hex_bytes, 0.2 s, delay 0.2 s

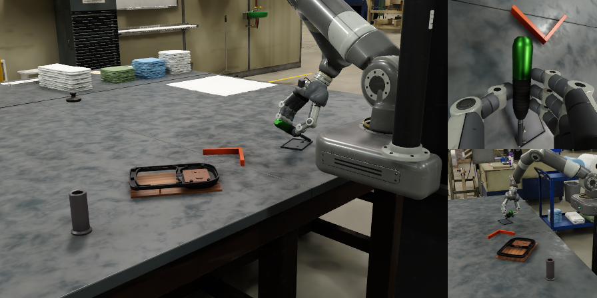R 221 456 1703, -54 83 -12, -58 -27 77, 24, tips 0 -26 175, 30 21 178, 0 22 178, -30 22 178. Base. Camera 542, 0 30 95, 100 1 0

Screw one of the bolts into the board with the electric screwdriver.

7F47F88097587EF7EDF04800800800800800800800800800800800800801800803
